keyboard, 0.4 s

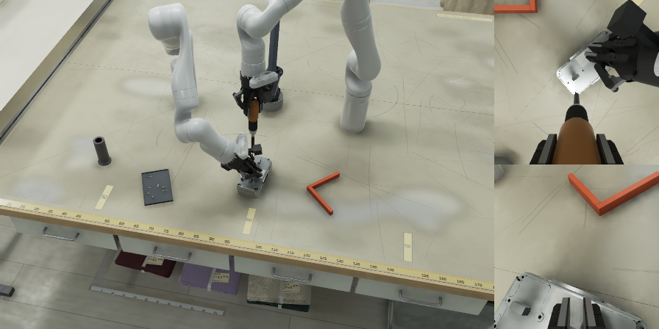R 17 1250 1172, 61 77 20, 5 21 -98, 12. L 9 1064 1274, 0 100 -1, -86 -1 -50, 36. Camera 1328, -1 72 69, 100 1 0

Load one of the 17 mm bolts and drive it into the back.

L> d1 f3 w1 x36
